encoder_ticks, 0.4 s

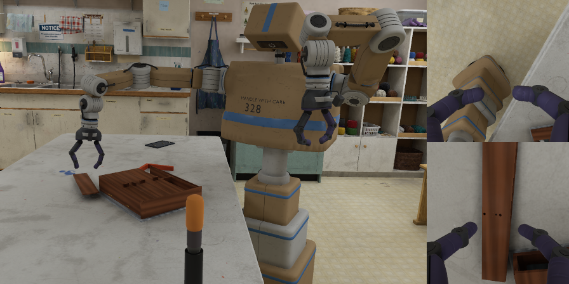R joints 100 61 -112 56 -74 8 -59, 411 -608 82, 9 -7 -99, -81 58 -11, 53, tips 0 -35 146, 0 34 147. L joints 134 21 -118 89 -84 37 -63, 415 245 282, -1 5 -100, 84 -53 -4, 32, tips 0 25 131, 0 -24 131. Torso joints 453. Base. Camera 1395 468 506, -86 -46 -23, -48 88 3
3184,2745,773,2682,1209,2140,1381,53,0,-35,146,0,34,147,3568,2288,705,3064,1095,2474,1337,32,0,25,131,0,-24,131,453,0,0,2048

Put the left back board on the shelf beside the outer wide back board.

3102,2726,772,2642,1287,2158,1380,53,0,-35,146,0,35,147,3567,2290,706,3068,1097,2471,1339,33,0,25,131,0,-24,131,453,0,0,2048
